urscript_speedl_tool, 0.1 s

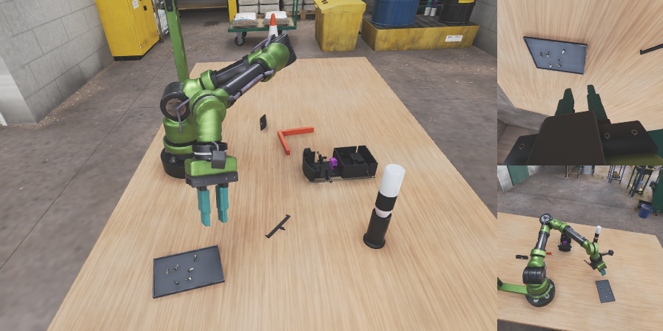R -94 456 439, -1 89 -46, 88 22 42, 26. Camera 579, -3 60 80, 100 5 0

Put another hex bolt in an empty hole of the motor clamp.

speedl(in_tool([0.073, -0.105, 0.118, 0.12, -0.18, 1.29]), a=5)
rq_move(184)
